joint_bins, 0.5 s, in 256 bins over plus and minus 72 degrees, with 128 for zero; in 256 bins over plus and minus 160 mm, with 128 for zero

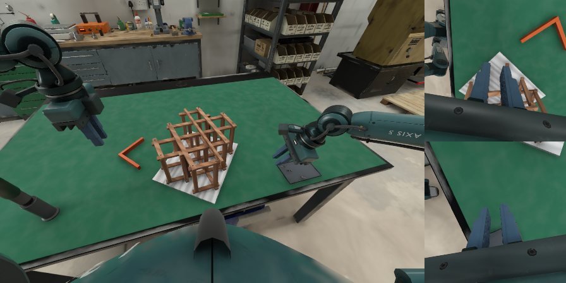R joints 98 63 -114 112 -87 52 -52, 448 -226 127, 18 32 -93, 97 11 22, 16. L joints 132 61 -124 114 -71 86 146, 401 289 273, 1 0 -100, 99 17 1, 16. Torso joints 379. Base. Head 0 45. Camera 111 0 549, 71 0 -71, 0 -100 0

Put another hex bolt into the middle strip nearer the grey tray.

99 137 143 79 197 137 54 37 128 128 128 128 128 128 128 37 128 128 128 128 128 128
